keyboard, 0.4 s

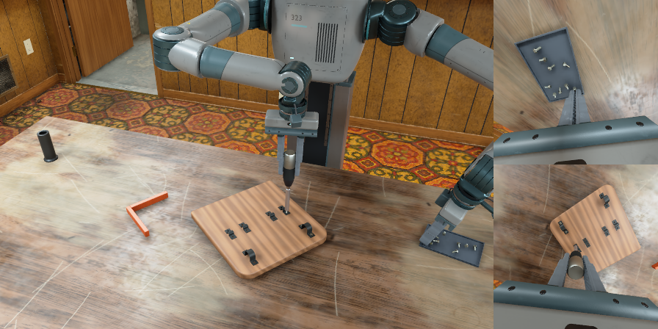R 104 682 959, 0 100 0, -99 0 15, 32. L 471 839 856, -24 95 19, -62 0 -78, 3. Base. Camera 857, -1 57 82, 100 1 0

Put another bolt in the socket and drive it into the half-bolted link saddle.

R> d1 f2 x10 L> x2
